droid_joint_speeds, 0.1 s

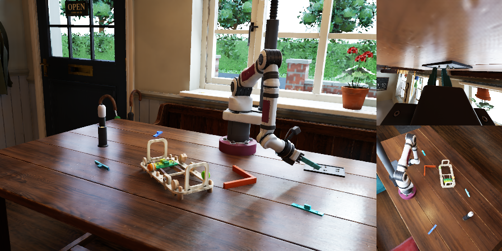R joints -39 58 121 66 73 -19, 91 350 27, -59 65 -47, -74 -67 0, 11. Camera 1375 488 471, -85 -46 -24, -49 87 3

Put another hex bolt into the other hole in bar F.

[0.03, 0.04, -0.06, -0.10, 0.08, -0.01, 0.86]
